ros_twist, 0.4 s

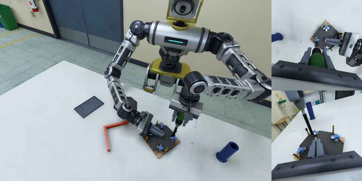R 465 44 36, 5 93 -37, 100 -6 0, 3. L 453 102 157, 2 0 -100, -17 -98 0, 36. Base. Camera 856 24 658, -70 -21 -68, -32 95 4

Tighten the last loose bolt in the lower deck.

right_twist: {linear: {x: 0.000, y: 0.000, z: 0.000}, angular: {x: 0.00, y: 0.00, z: 0.00}}
right_gripper: {position: 0.005}
left_twist: {linear: {x: -0.002, y: 0.000, z: -0.012}, angular: {x: 0.00, y: -0.02, z: 0.00}}
left_gripper: {position: 0.026}
cmd_vel: {linear: {x: 0.000, y: 0.000}, angular: {z: 0.000}}
